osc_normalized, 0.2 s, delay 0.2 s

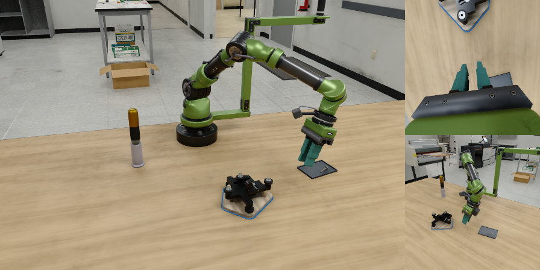R 432 246 867, 7 -31 -95, -100 -7 -6, 22. Camera 1237 -277 1404, -87 21 -45, 24 97 0

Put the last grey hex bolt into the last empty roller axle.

[-0.131, 0.218, -0.068, -0.170, -0.060, 0.123, 0.54]
